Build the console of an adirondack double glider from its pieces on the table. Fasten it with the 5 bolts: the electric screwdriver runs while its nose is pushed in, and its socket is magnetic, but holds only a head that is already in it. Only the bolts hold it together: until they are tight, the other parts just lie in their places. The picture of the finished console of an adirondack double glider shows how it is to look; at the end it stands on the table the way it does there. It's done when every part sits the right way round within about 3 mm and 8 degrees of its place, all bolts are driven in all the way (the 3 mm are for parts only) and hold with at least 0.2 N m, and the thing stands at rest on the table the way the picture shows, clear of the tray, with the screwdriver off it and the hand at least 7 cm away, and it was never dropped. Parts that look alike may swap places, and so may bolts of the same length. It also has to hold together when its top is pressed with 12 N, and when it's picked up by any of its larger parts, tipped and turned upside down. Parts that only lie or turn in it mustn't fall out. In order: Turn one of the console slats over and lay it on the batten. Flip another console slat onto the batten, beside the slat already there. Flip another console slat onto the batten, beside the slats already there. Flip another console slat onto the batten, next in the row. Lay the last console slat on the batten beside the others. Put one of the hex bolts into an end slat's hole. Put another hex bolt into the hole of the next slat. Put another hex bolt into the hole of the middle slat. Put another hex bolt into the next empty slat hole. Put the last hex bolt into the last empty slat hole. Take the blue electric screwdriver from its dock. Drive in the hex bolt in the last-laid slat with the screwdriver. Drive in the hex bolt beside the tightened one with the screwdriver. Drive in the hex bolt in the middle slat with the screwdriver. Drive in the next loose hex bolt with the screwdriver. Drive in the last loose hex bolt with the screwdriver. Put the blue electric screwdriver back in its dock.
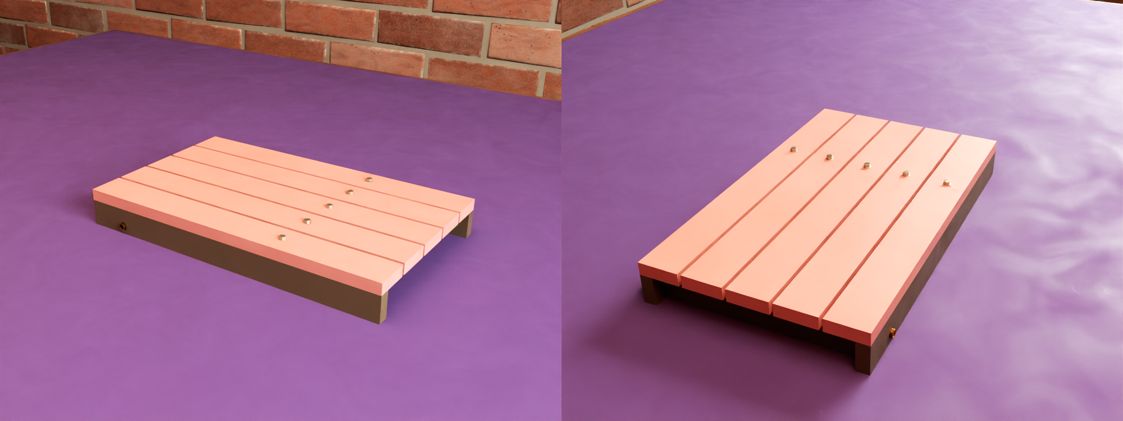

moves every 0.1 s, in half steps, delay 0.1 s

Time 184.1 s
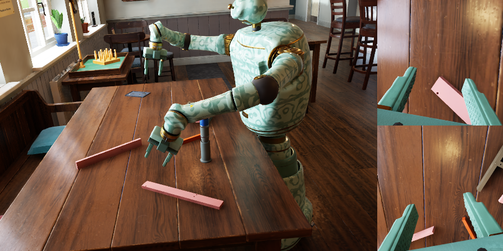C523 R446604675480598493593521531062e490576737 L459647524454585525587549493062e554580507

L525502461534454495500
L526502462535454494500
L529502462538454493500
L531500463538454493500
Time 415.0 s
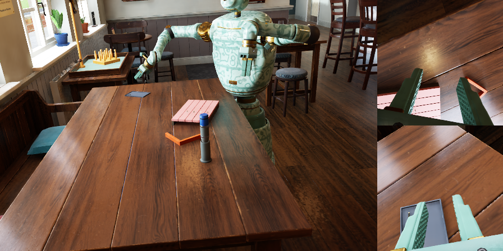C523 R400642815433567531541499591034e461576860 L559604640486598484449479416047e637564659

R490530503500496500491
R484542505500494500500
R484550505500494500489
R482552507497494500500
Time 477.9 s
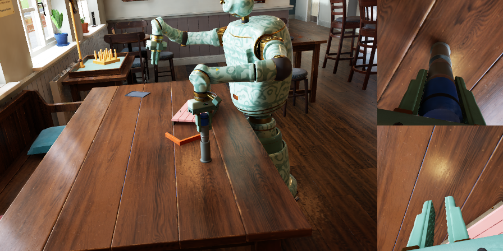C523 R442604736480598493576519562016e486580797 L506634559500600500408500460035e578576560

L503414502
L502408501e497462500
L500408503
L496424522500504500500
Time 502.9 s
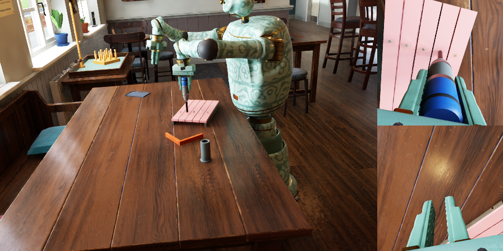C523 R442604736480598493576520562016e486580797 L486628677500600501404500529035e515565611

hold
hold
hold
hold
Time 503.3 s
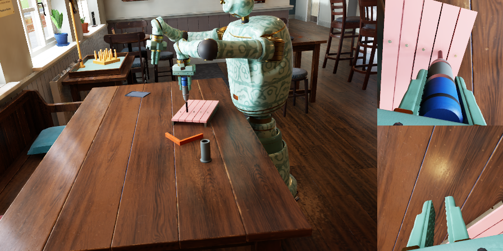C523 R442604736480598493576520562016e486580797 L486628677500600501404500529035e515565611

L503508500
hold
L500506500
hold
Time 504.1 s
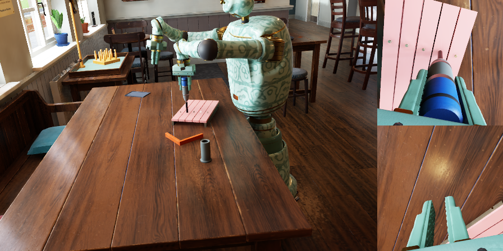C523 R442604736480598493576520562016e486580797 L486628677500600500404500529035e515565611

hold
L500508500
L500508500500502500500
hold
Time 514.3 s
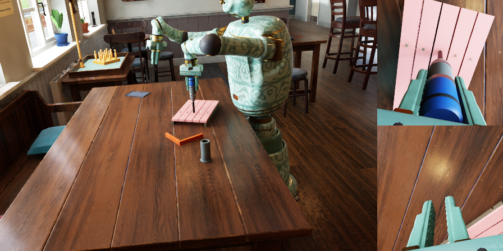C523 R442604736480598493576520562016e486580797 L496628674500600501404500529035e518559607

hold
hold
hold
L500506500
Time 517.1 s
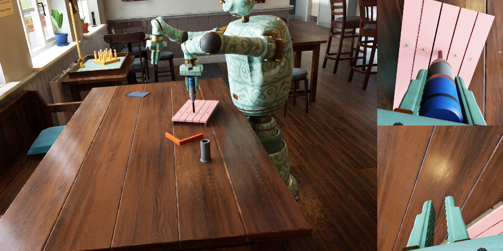C523 R442604736480598493576520562016e486580797 L495628674500600500404500529035e518558607

L503492500
L503486500
L503474500
L515468496
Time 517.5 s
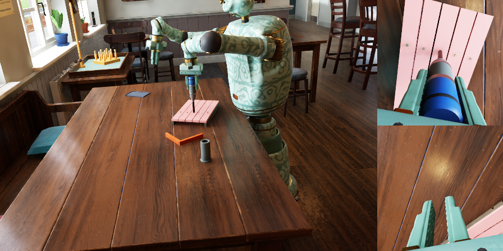C523 R442604736480598493576519562016e486580797 L496626674500600501404500529035e519557607

L537474491
L547488488
L541500489
L526506492
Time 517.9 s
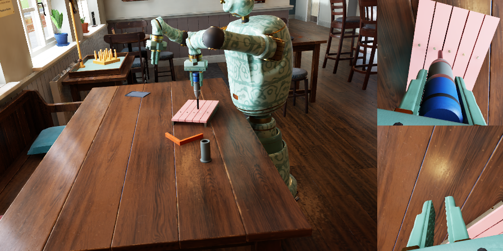C523 R442604736480598493576520562016e486580797 L503622673500600501404499529035e521552604

hold
L503500500
hold
hold
hold
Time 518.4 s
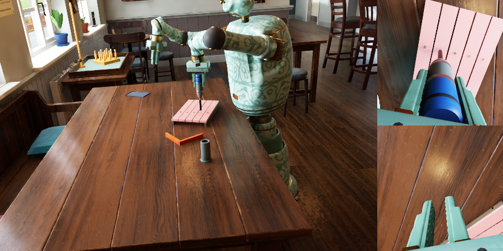C523 R442604736480598493576520562016e486580797 L505623672500600501404500529035e522553603

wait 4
L502500501
L501504498
L501506498
L501506498
L502506501
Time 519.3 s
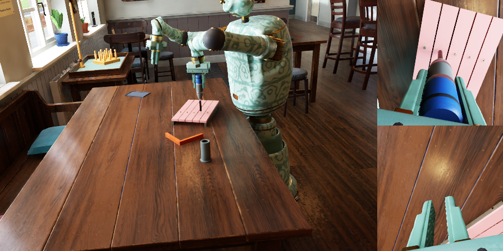C523 R442604736480598493576519562016e486580797 L505625672500600501404500529035e522553603

L502506501
L502508501
L503506500
hold
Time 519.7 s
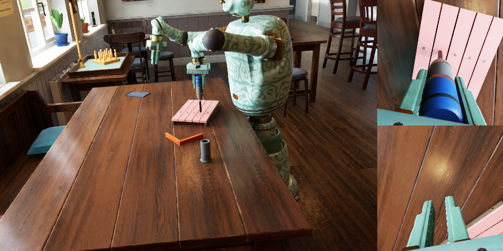C523 R442604736480598493576520562016e486580797 L505626672500600500404500529035e521554603

hold
L502504501
L502506501
hold
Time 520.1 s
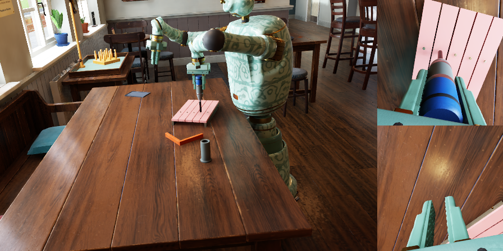C523 R442604736480598493576519562016e486580797 L505626672500600500404500529035e521554603

hold
hold
hold
L503506500
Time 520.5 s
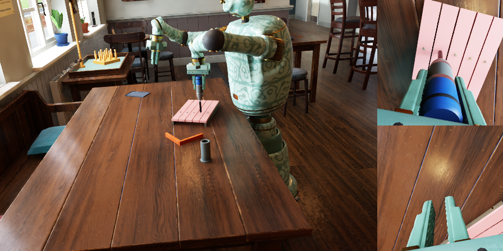C523 R442604736480598493576520562016e486580797 L505626672500600500404500529035e521555603

hold
hold
hold
hold
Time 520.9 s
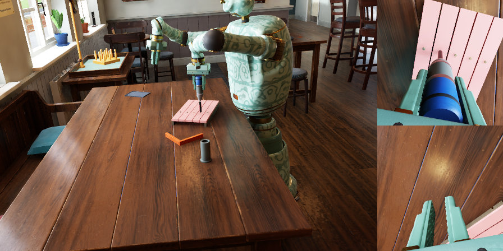C523 R442604736480598493576520562016e486580797 L505627672500600500404500529035e521555603

hold
Le500494503
hold
hold
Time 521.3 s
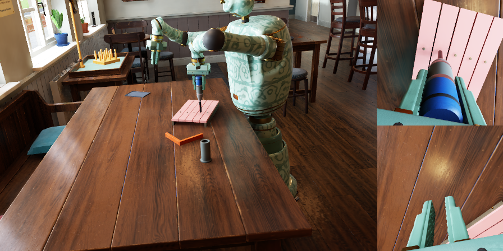C523 R442604736480598493576520562016e486580797 L505627672500600500404500529035e521554603

L502506501
hold
hold
hold
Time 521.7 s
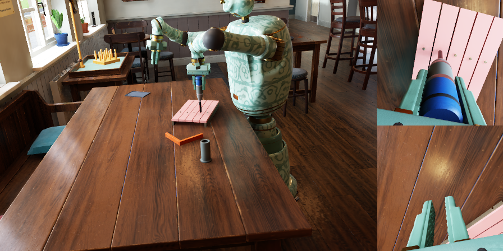C523 R442604736480598493576520562016e486580797 L505627672500600500404500529035e521554604

hold
L503506500
hold
hold
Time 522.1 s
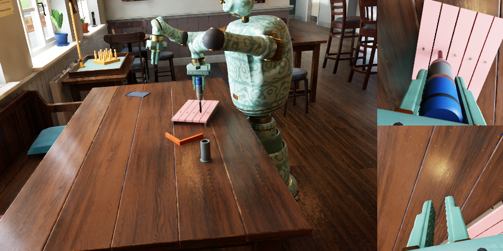C523 R442604736480598493576520562016e486580797 L505627672500600500404500529035e521554604

hold
L502506501
hold
hold
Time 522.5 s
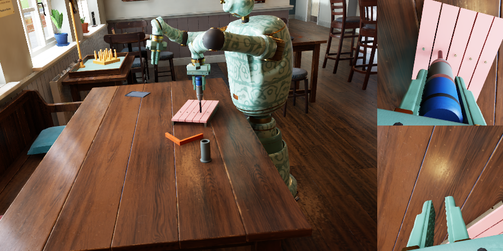C523 R442604736480598493576520562016e486580797 L505627672500600500404500529035e521554604

L503506500
hold
hold
hold
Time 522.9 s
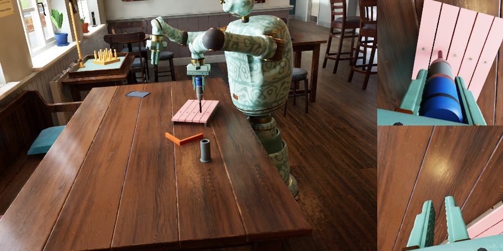C523 R442604736480598493576520562016e486580797 L505627672500600500404499529035e521554603

hold
L502506501
hold
hold
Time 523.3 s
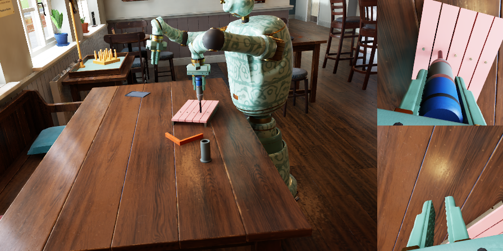C523 R442604736480598493576520562016e486580797 L505627672500600500404500529035e521554604

hold
L503506500
hold
hold
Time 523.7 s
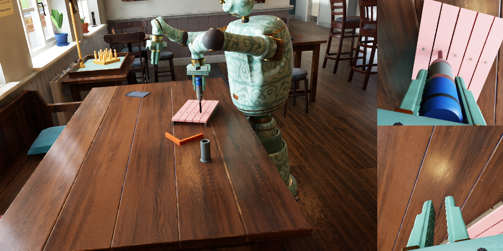C523 R442604736480598493576520562016e486580797 L505628672500600500404499529035e521554604

hold
hold
L502506501
hold
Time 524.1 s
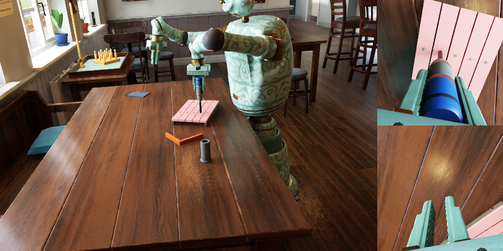C523 R442604736480598493576520562016e486580797 L505628672500600500404499529035e521554603

hold
hold
L503506500
hold
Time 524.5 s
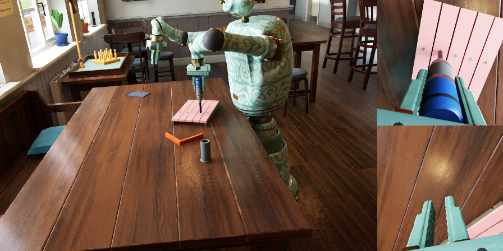C523 R442604736480598493576520562016e486580797 L505628672500600500404500529035e521554604

hold
hold
hold
hold
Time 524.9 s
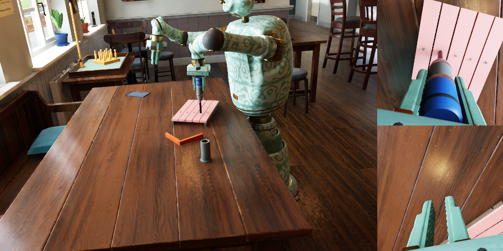C523 R442604736480598493576520562016e486580797 L505628672500600500404499529035e521554604

L502506501
hold
hold
L501506498
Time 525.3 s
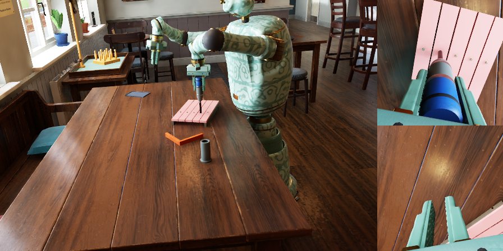C523 R442604736480598493576520562016e486580797 L505628672500600500404500529035e521554604

hold
hold
hold
hold
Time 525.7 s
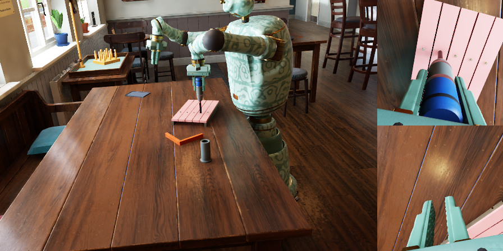C523 R442604736480598493576520562016e486580797 L505628672500600501404500528035e521555603

hold
hold
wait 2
Le501492506
L502506501
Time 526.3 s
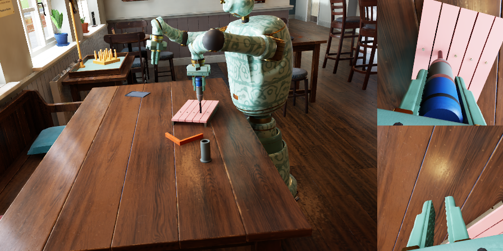C523 R442604736480598493576520562016e486580797 L505628672500600501404500529035e521555603

hold
hold
hold
L503506500
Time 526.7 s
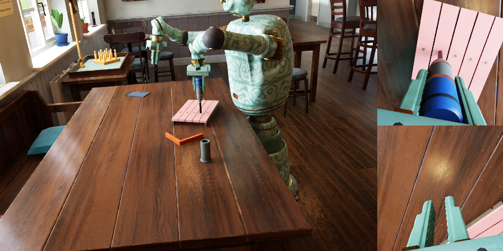C523 R442604736480598493576519562016e486580797 L505628672500600500404500529035e521553604

hold
hold
L501504498
L500500500
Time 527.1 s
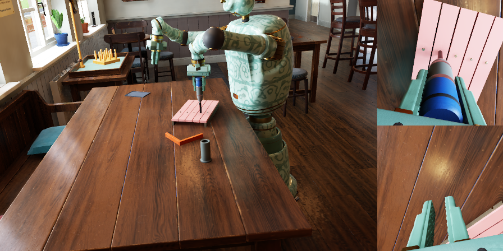C523 R442604736480598493576520562016e486580797 L505628672500600500404500529035e521553604

L502494501
L502492501
L503488500
L503476500
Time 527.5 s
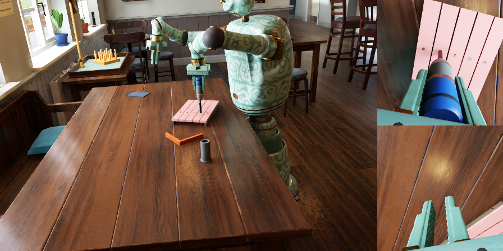C523 R442604736480598493576519562016e486580797 L505627672500600500404500529035e521552604

L512468497
L534474491
L547484488
L541498489
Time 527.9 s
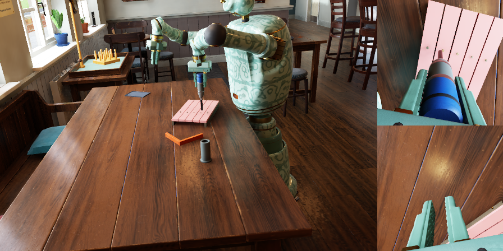C523 R442604737480598493576520562016e486579797 L508623671500600501404500529035e523549602

L528506493
L512504497
hold
L503498500
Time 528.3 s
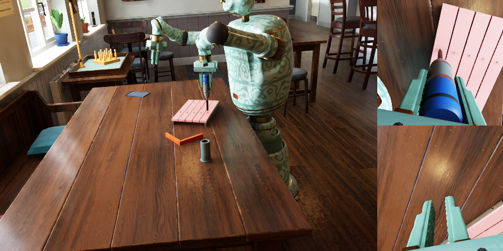C523 R442604736480598493576519562016e486580797 L514623669500600501404500529035e525548600

hold
hold
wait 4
L500500500
L498502499
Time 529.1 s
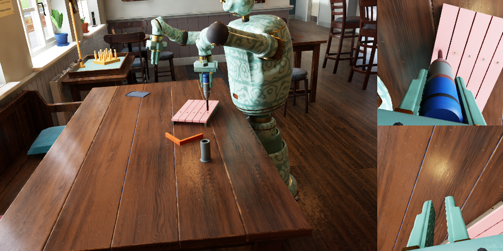C523 R442604736480598493576520562016e486580797 L514623669500600501404500529035e525548600

L498506499
L501506498
L503506500
L500506500
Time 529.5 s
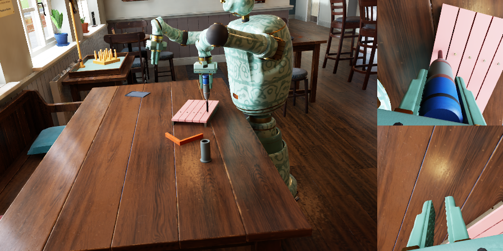C523 R442604736480598493576519562016e486580797 L514625669500600501404500529035e525549600

L500506500
L502506501
L503508500
hold
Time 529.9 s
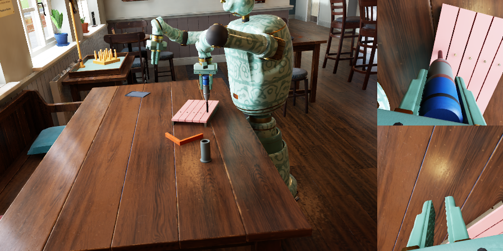C523 R442604736480598493576520562016e486580797 L514626669500600500404500529035e524550600

hold
hold
hold
L500506500
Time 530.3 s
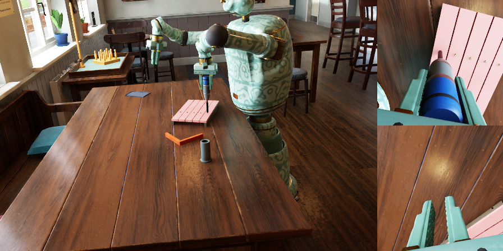C523 R442604736480598493576520562016e486580797 L514626669500600501404500529035e524550600

hold
hold
hold
hold
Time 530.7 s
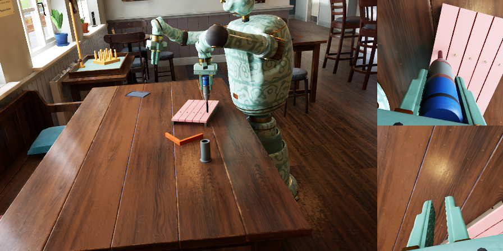C523 R442604736480598493576520562016e486580797 L513627669500600501404500529035e524550600

hold
hold
hold
hold
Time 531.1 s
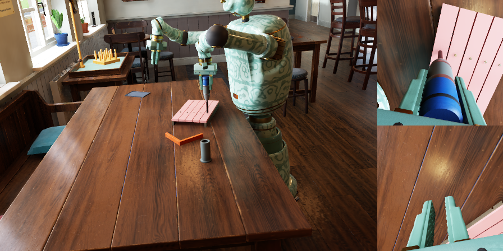C523 R442604736480598493576520562016e486580797 L513627669500600501404500529035e524550600

hold
Le499492504
hold
L502506501
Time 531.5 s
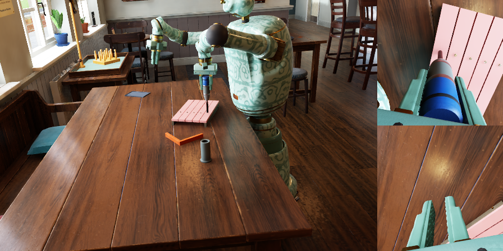C523 R442604736480598493576520562016e486580797 L513627669500600501404500529035e524549601

hold
L503504500
hold
hold
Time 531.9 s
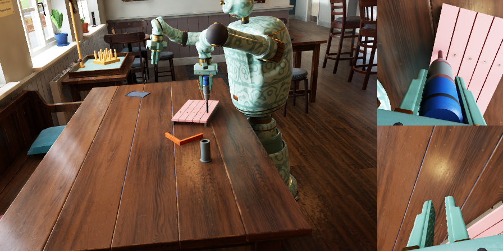C523 R442604736480598493576520562016e486580797 L514627669500600500404500529035e524549601

L502506501
hold
hold
hold
